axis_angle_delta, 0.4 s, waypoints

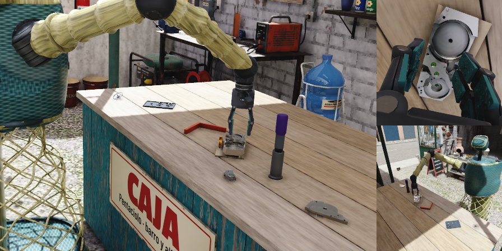R 775 -430 93, 0 0 -100, -89 45 0, 53. Base. Camera -11 -1999 643, 33 89 -30, 94 -33 6

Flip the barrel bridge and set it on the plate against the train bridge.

position: 0.0 -0.1 1.5; rotation: -0.21 0.97 0.12 0.2
base: 0.0 0.0 0.0
